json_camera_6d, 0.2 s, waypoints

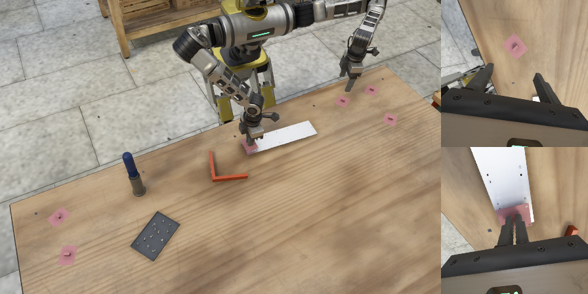R 114 -21 1363, -1 60 80, 35 75 -56, 7. L 515 -271 1449, -1 60 80, 4 80 -60, 80. Base. Camera 1876, 0 -60 -80
{"right": {"position": [0.114, -0.021, 1.363], "rotation": [0.937, -0.277, 0.212, 0.349, 0.753, -0.558], "gripper": 0.007}, "left": {"position": [0.515, -0.271, 1.449], "rotation": [0.999, -0.022, 0.029, 0.035, 0.803, -0.595], "gripper": 0.080}, "base": [0.000, 0.000, 0.000]}

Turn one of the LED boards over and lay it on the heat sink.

{"right": {"position": [0.114, -0.018, 1.365], "rotation": [0.934, -0.283, 0.217, 0.357, 0.750, -0.556], "gripper": 0.000}, "left": {"position": [0.515, -0.271, 1.449], "rotation": [0.999, -0.022, 0.029, 0.035, 0.803, -0.595], "gripper": 0.080}, "base": [0.000, 0.000, 0.000]}
